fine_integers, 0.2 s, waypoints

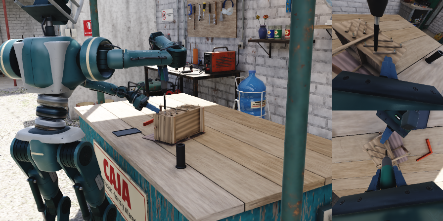R 466 -340 332, 13 -10 -99, 58 82 0, 32. L 422 -312 169, 12 -88 -47, -99 -13 -1, 0. Base. Camera -1197 -972 599, 91 34 -24, 35 -94 -3
46647,-34030,33207,9057,28439,-815,3220,42158,-31227,16852,16787,-14726,10157,0,0,0,0

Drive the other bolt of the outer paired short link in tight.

46534,-34167,34874,9054,28430,-804,0,42131,-31200,16756,16810,-14749,10135,0,18,13,1
